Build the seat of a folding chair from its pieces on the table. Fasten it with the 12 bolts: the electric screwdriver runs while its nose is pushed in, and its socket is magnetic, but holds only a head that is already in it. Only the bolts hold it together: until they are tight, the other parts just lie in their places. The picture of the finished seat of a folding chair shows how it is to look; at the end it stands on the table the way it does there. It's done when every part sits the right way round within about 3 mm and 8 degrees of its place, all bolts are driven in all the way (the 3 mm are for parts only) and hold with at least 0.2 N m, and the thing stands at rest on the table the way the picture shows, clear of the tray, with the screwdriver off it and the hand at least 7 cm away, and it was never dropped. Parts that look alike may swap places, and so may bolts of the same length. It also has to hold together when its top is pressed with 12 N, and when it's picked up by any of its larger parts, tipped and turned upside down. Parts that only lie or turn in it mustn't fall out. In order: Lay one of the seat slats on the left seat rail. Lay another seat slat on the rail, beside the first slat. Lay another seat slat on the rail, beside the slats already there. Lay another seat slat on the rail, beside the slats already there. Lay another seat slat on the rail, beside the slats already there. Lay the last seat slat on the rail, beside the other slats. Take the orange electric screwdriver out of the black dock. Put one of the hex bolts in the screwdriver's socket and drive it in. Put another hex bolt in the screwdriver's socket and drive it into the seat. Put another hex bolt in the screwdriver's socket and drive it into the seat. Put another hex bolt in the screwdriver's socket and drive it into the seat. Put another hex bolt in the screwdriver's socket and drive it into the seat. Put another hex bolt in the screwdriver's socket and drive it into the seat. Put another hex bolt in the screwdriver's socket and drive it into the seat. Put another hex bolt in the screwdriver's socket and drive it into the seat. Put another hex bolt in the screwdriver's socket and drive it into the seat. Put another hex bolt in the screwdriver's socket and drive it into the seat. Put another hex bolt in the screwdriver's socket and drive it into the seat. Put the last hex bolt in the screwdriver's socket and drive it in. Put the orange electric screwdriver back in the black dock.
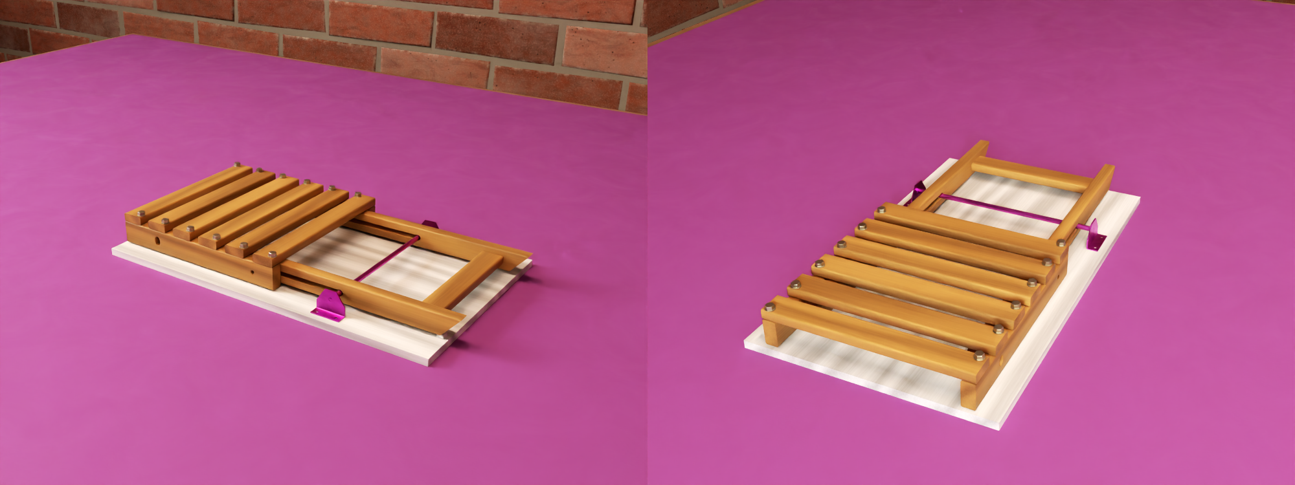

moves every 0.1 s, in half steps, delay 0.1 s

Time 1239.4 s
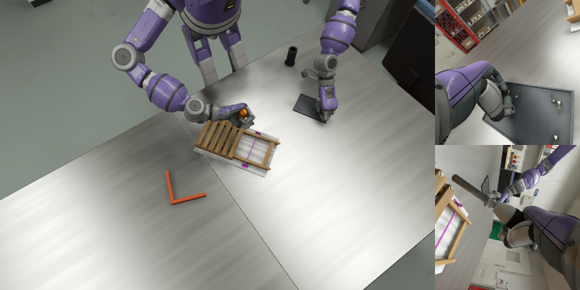C563 R525737385572537441567485572000t535563603i520536570m505536569r491532563e417699434 L600777423498600492474508596004t518467606i518439608m506457574r490459566e617690510

Lt500497499i500502499m500500499
L500506502496500499500t501495499i501505498m500500497r500500497
Lt501495498i501506497
Lm500500497r500500497
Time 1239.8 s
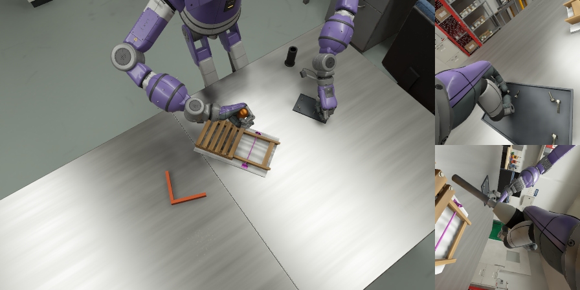C563 R525737385572537441567485572000t535563603i520536570m505536569r491532563e417699434 L600777423500599487474512596000t518463604i519443606m506457572r490459563e617692512

Lt500497499i500503499m500500497r500500497
L500504498t500499501i500500501m500500497
Lt500498500i500502500m500500497r500500497
Lt500497500i500502500m500500497r500499497
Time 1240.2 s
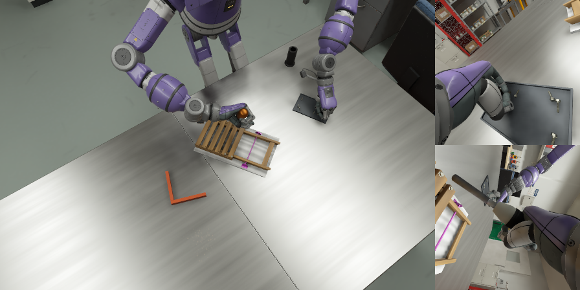C563 R525737385572537441567485572000t535563603i520536570m505536569r491532563e417699434 L600777423500599487474512596000t518461604i519445605m506457569r490459561e617692512

L502504500i500503500m500500497
Rm501509487 Lt500497500m500500497r500499498
L502506500r500499498
Lt500498500m500499498
